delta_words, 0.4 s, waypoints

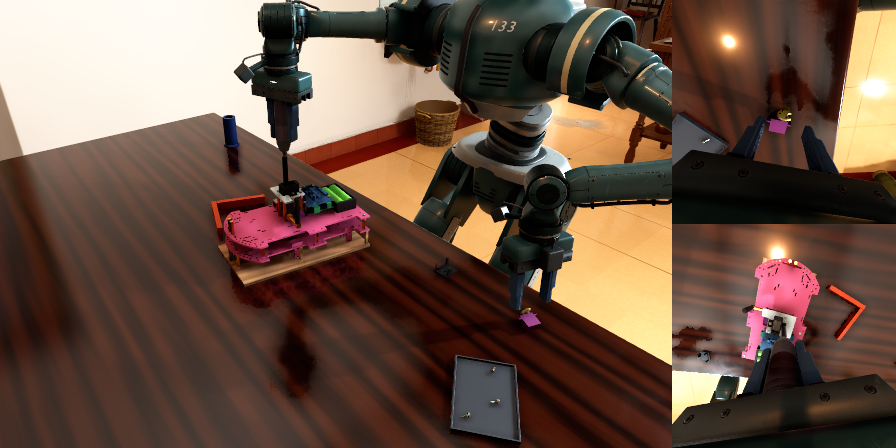R -103 376 982, 0 100 -1, -85 0 53, 31. L 342 585 727, 4 99 -11, 94 0 34, 52. Base. Camera 634, 0 51 86, 100 0 0

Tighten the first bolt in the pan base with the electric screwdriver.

R down 1 close 31 L right 0
